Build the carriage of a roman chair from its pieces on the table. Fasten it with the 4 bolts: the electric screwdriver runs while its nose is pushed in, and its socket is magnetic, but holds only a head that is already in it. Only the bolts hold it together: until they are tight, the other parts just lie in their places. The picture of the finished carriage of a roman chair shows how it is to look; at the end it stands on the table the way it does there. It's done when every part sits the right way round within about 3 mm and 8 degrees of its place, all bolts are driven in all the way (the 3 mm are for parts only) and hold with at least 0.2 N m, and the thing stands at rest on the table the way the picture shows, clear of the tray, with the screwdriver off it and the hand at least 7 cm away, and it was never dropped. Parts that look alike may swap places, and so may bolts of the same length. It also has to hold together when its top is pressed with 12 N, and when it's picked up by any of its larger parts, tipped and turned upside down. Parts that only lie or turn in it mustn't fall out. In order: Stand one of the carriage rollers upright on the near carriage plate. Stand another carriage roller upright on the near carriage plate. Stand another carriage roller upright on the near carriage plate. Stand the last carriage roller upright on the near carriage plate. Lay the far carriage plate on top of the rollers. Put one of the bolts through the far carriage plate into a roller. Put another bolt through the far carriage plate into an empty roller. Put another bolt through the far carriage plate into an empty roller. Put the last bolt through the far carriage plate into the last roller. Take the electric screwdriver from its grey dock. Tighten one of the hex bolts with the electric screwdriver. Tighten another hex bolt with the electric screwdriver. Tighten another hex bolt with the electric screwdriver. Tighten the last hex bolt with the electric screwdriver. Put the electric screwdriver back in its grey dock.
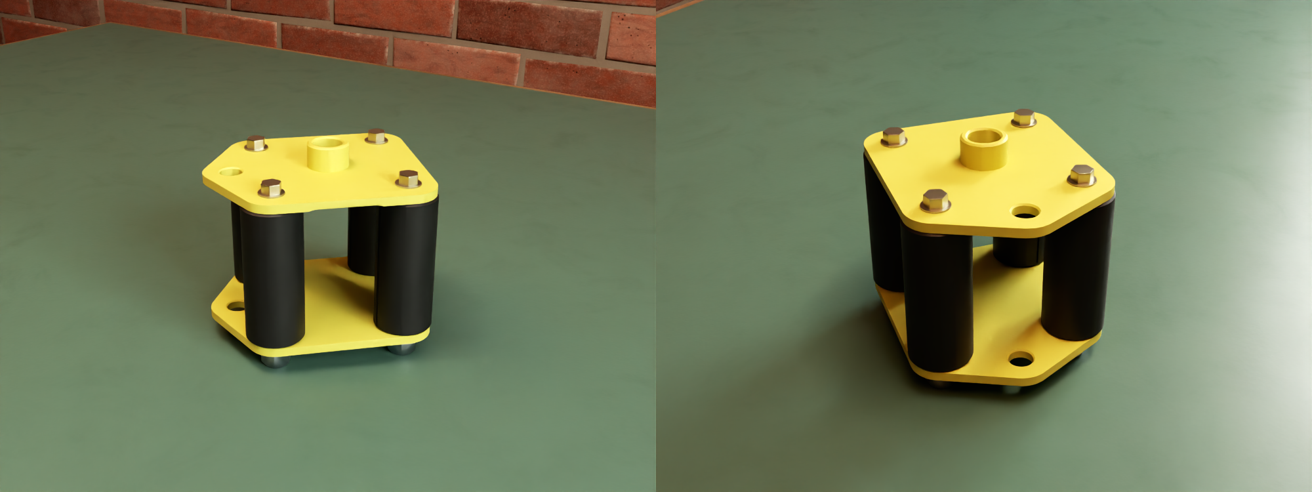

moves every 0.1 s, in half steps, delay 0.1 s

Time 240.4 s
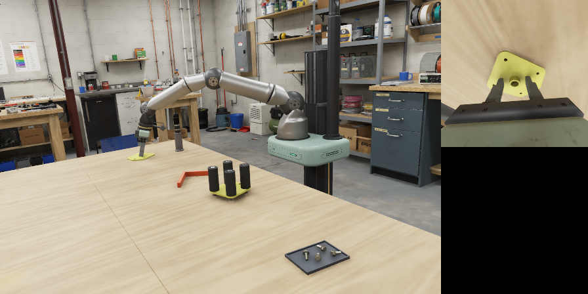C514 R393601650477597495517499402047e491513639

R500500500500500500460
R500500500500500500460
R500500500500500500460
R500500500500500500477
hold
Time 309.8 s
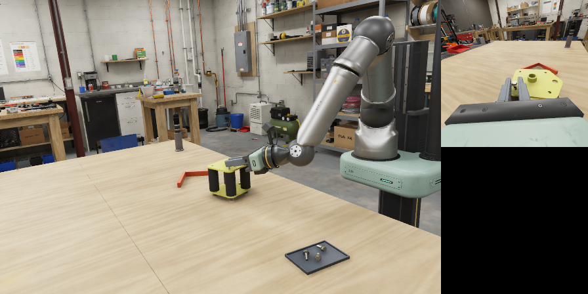C514 R500571499415518549550503587013e602486481

R500506498
R500506500
R500508500
R500508500
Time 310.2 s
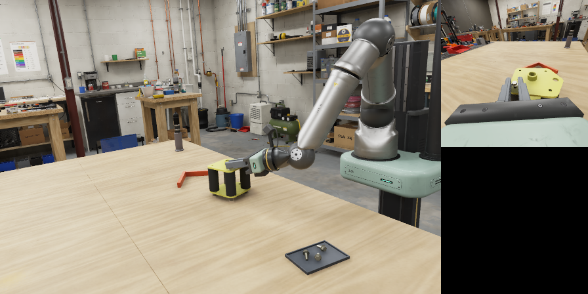C514 R500573499414517549550503587013e602488479

hold
R498504502
R498504500
R501504496
R503504497
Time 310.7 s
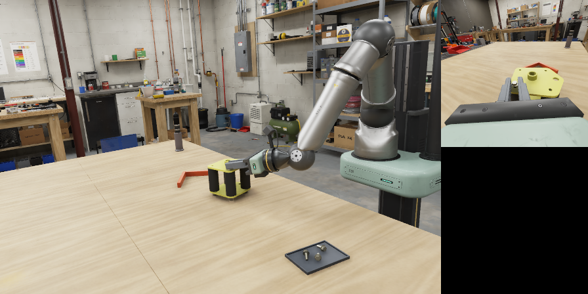C514 R500573499414517549550503587013e602489479

R504504499500500498500
R503504503
hold
R500502502
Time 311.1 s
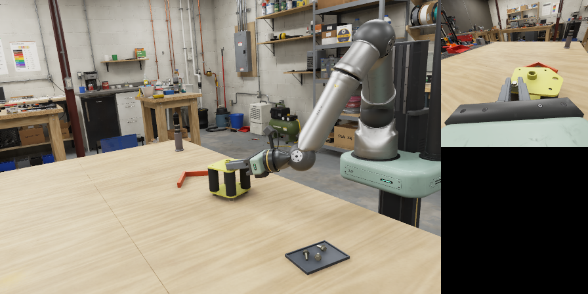C514 R501574499414517549550502587013e602489479

R498502500
hold
hold
hold
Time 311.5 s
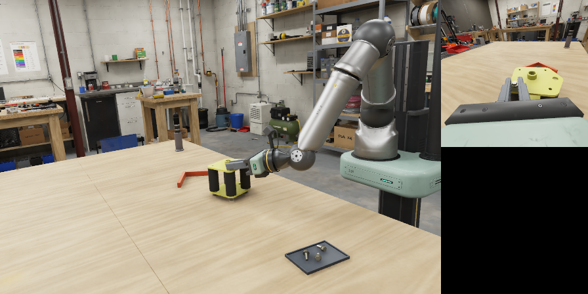C514 R501574499415517549550502586013e602489479

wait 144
R500502500500500500514
R500502500500500500507
hold
hold
R500498500
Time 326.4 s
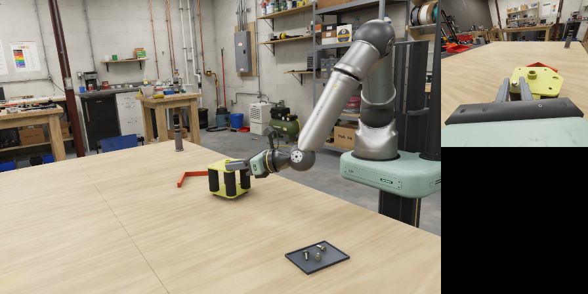C514 R501574499415517549550502586020e602489479

R502494498498500500500
R505488495
R512486484493502496500
R516488473485502495500
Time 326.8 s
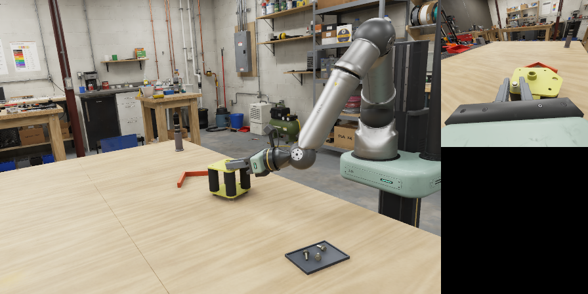C514 R501572498415517549550502586020e602487480

R523490460477504493500
R530496447470508489500
R533502434460510485500
R533508423453512481503
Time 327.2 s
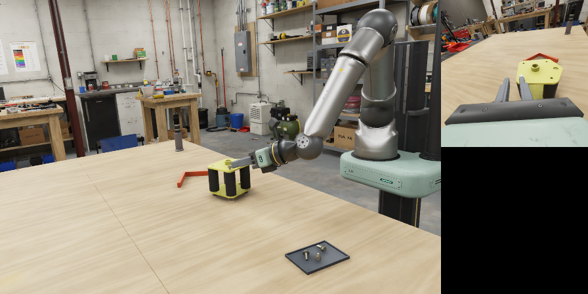C514 R506571489418531548554514583020e606481485

R535516416449516479500
R536522412450520477496
R538526410450522475500
R538526412450524475500
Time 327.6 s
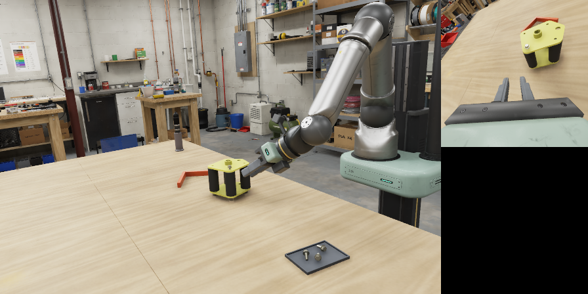C514 R514575471430559540567533567023e605477490

R540528412453526473506
R542532411455526472500
R542532411457530472500
R542534411460532469500
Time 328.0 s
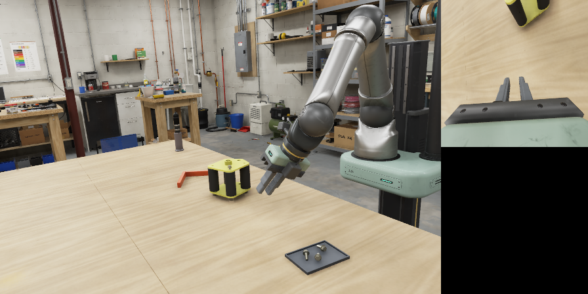C514 R524581451451583526584537538019e600478492

R543534409462532467500
R542534413465534466500
R538534420470532469500
R532534429473528472500
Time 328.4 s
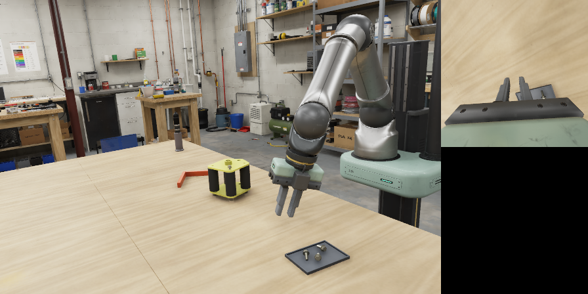C514 R535589428481598506598519502019e590487489

R527528442479522475500
R518522457484518480500
R515518470491512486500
R508514483496506491500
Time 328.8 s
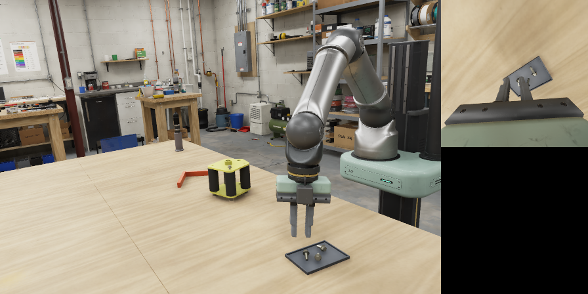C514 R540594417496600494599503486019e585492488

R504506493497504495500
hold
hold
hold
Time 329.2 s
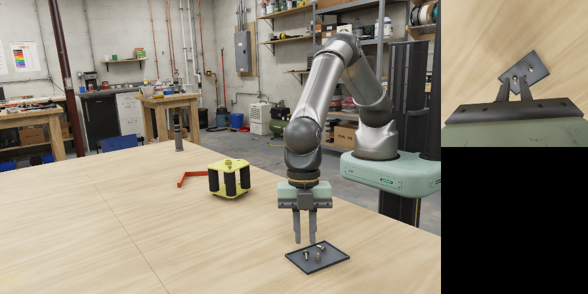C514 R541595414500600492598498482019e584494487

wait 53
R500504500
R500510500
R500516498500498502500
R500522498
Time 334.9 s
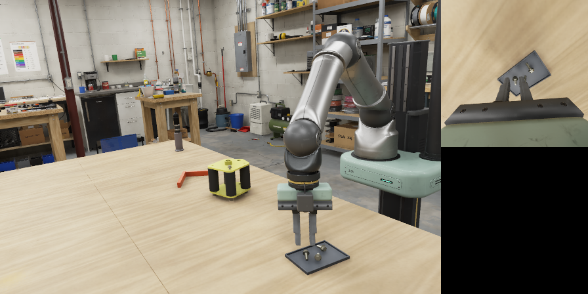C514 R541597414500600492598498482019e583494487

R500522498
R498520498498500500500
R500514498
R500508500
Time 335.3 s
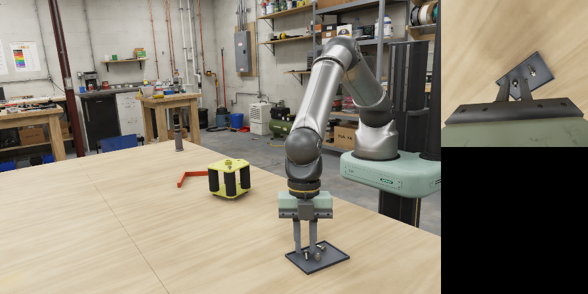C514 R541601414500600491599499483019e583496486

hold
hold
R500500500500500500481
hold
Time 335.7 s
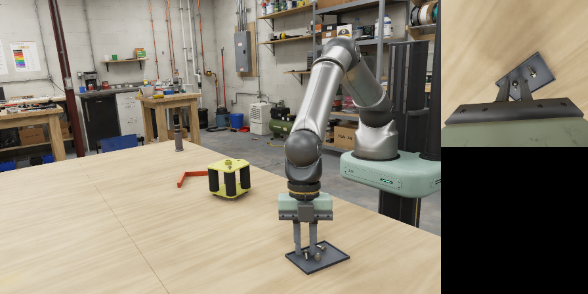C514 R541602414500600491599499483019e582497486

hold
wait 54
R500498500
R500492502
R496484507498504500500
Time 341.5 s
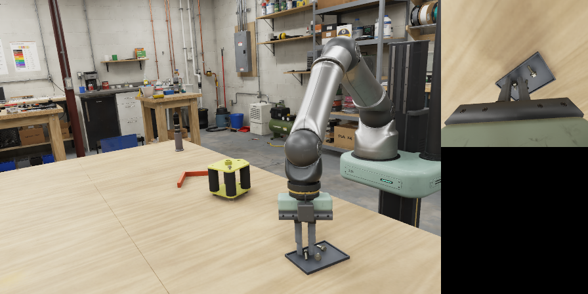C514 R541602414500600491599499483013e582497486

R495476515496512499500
R492470525497520497500
R488464536493530494500
R483462548492540492500
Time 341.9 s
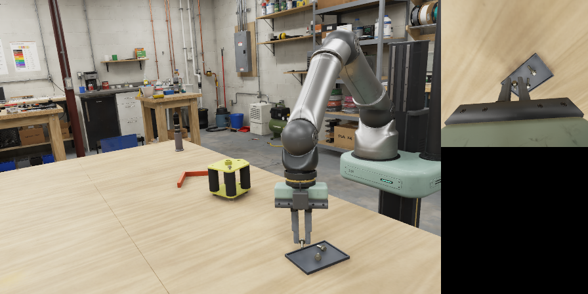C514 R540596418500599488596497472013e583492489

R479460559488548489500
R473462568487554487500
R469466575487560485500
R469468577487562483500
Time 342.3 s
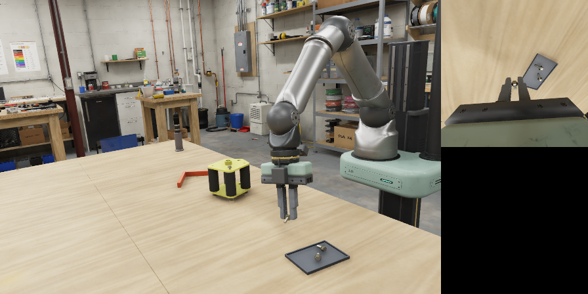C514 R534587431502598478577485438013e584482500

R469470577485560482500
R468472579486558481500
R468472579486558479500
R471470578487558477500
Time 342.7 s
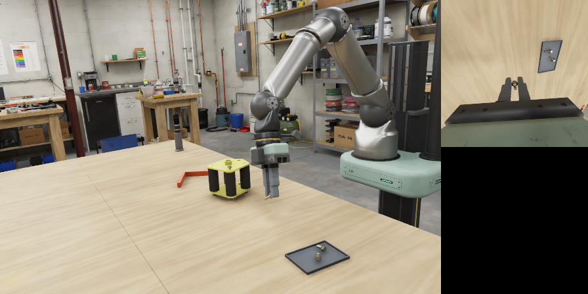C514 R527580448503594467538468413013e585475513

R471470576487558475500
R471470576485556474500
R469468577486556472500
R469466577488556471500
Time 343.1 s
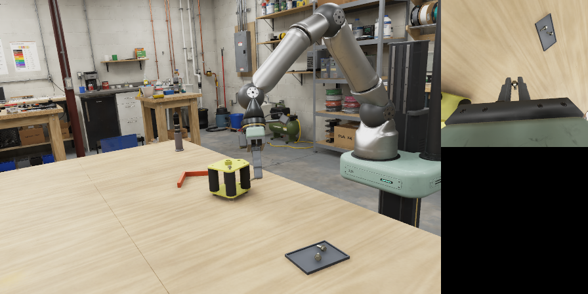C514 R519572467503589454484455412013e586469527

R469466575486554470500
R471470578486554468500
R471472578487552466500
R469474575487550466500
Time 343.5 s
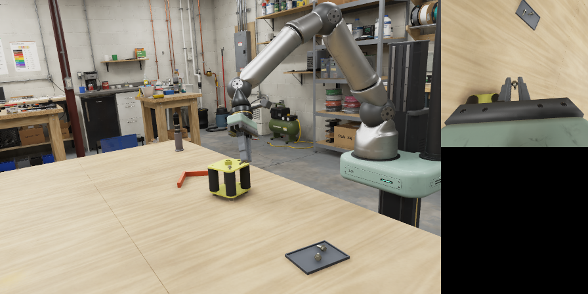C514 R513566482503584445444456430013e586468533

R471478578487550464500
R471484578488550462500
R471492576486550460500
R473502574486548460500
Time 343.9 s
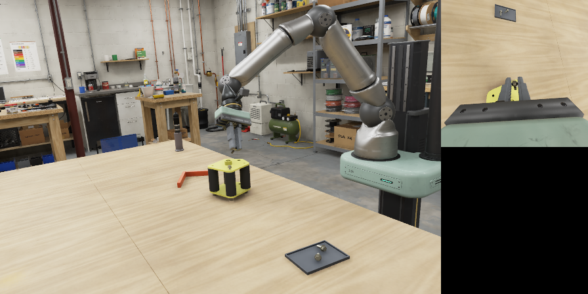C514 R506561499502577436412471462013e584469539

R475510568489542465500
R479516559490534469500
R484520546491528474500
R488520534494522480500
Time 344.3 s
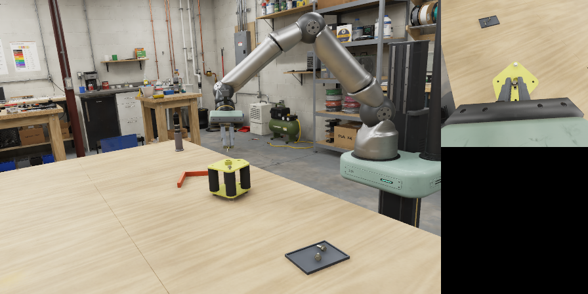C514 R500564514501570429400494493013e577473545

R493516521496512489500
R495510511497506493500
hold
hold
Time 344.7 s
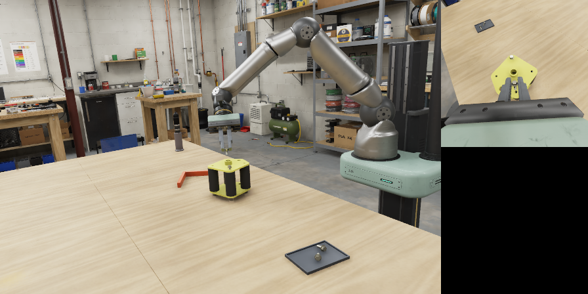C514 R499567518501568427400503502013e574477548

hold
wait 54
R500502502
R499508504
R501516504
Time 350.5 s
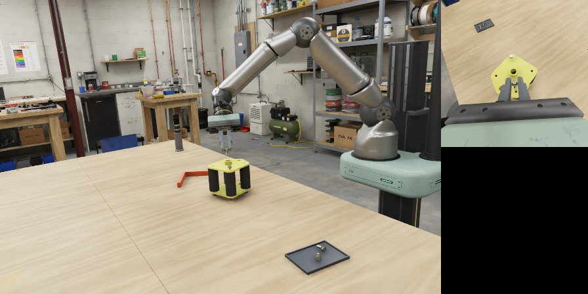C514 R499567519501568427400503501013e574477548

R501518506502500502500
R501518506
R501514504
R500510500
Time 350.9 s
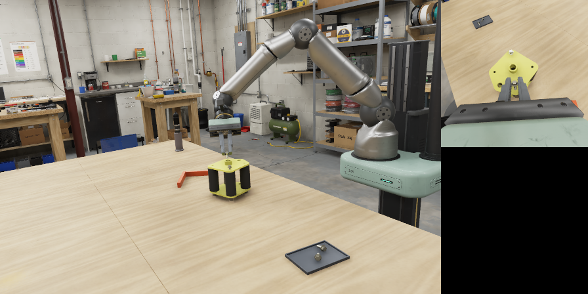C514 R499571520500569427400502501013e572478548

R500506500
R500506500
R500504498
hold
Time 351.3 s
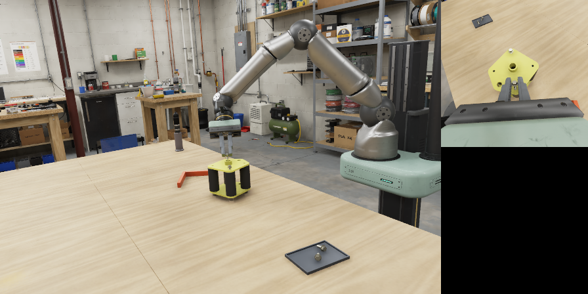C514 R499572520500569427400501501013e572478548

R499504496498500500500
R499504496494500501500
R500502498488500499500
R500498500482500500500
R500496502473500500500
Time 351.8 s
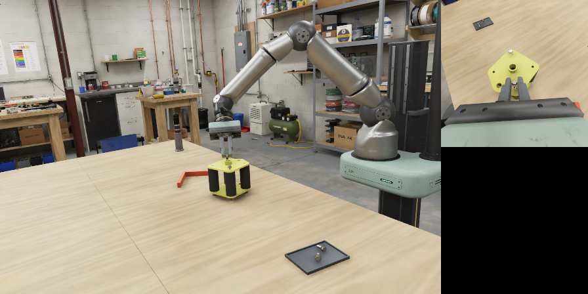C514 R499573519500565424400502501013e571479550

R499498504469500499500
R499498504467500499500
R501498506467500499500
R501500506469500499500
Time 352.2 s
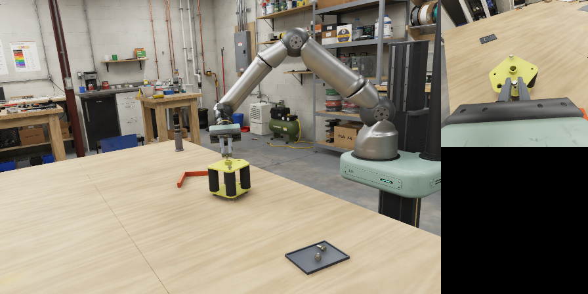C514 R499572520500547412400502501013e567484557

R501502506473500500500
R501502506485500501500
hold
R500498500500500500500
